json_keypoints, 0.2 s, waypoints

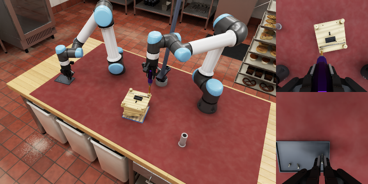R 399 -676 40, -1 1 -100, -20 98 1, 6. L 303 41 312, 0 -2 -100, 0 -100 2, 30. Camera 1221 484 1143, -62 -36 -70, -52 86 2
{"right": {"points": [400.5, -676.7, 159.8, 402.1, -688.7, 39.7, 396.8, -663.2, 39.9]}, "left": {"points": [303.5, 42.8, 431.8, 303.3, 15.4, 312.3, 303.1, 65.6, 311.3]}}

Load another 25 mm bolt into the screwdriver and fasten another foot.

{"right": {"points": [400.6, -676.7, 159.8, 402.3, -689.5, 39.7, 396.7, -662.6, 39.9]}, "left": {"points": [303.3, 43.1, 427.6, 303.1, 20.5, 308.0, 303.0, 60.8, 307.2]}}
